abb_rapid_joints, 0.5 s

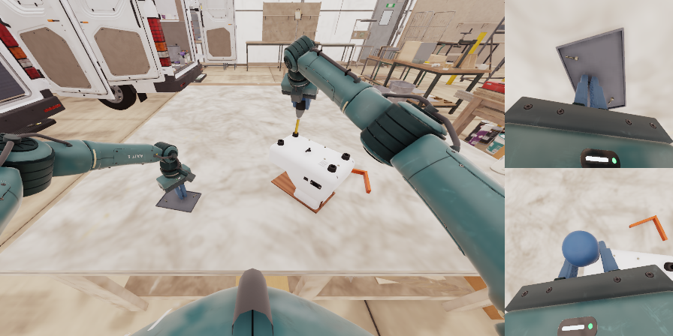R joints 93 5 -65 36 39 -85 54, 733 -178 319, 54 -30 -79, -49 -87 -1, 36. L joints 91 33 -125 64 -72 60 -103, 564 283 15, 0 0 -100, -78 63 0, 6. Torso joints 358. Base. Head 0 40. Camera 113 0 536, 77 0 -64, 0 -100 0
T_ROB_R: MoveAbsJ [93.4,5.0,-65.1,35.7,39.5,-85.3,54.4], vmax, fine, tool0;
T_ROB_R: g_MoveTo 35.9;
T_ROB_L: MoveAbsJ [91.1,32.6,-124.9,63.9,-72.4,60.2,-102.7], vmax, fine, tool0;
T_ROB_L: g_MoveTo 6.4;
Set_torso [357.8];
Set_base [0.0,0.0,0.0];
Set_head [0.1,40.0];

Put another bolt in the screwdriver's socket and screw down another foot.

T_ROB_R: MoveAbsJ [92.9,4.8,-65.2,35.0,39.5,-84.8,54.2], vmax, fine, tool0;
T_ROB_R: g_MoveTo 26.2;
T_ROB_L: MoveAbsJ [91.4,33.4,-125.1,65.2,-72.9,59.7,-102.2], vmax, fine, tool0;
T_ROB_L: g_MoveTo 11.4;
Set_base [-0.1,-0.2,0.0];
